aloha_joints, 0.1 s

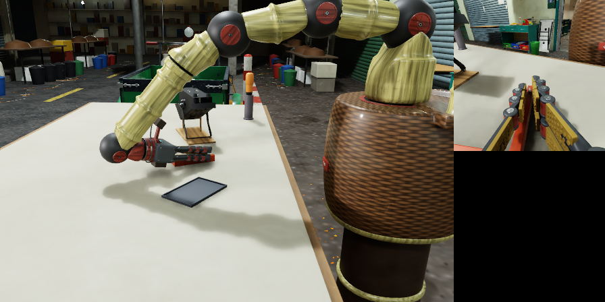R joints -5 84 8 48 -33 111 -21, 559 -89 33, -78 -58 -22, -60 80 0, 10. Torso joints 243. Base. Camera 451 999 400, 3 -95 -31, -100 -4 1
[-0.095, 1.462, 0.144, 0.835, -0.569, 1.942, -0.360, 0.08, 0.243, 0.000, 0.000, 0.000]

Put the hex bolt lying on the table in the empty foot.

[-0.095, 1.462, 0.144, 0.835, -0.564, 1.943, -0.360, 0.00, 0.243, 0.000, 0.000, 0.000]
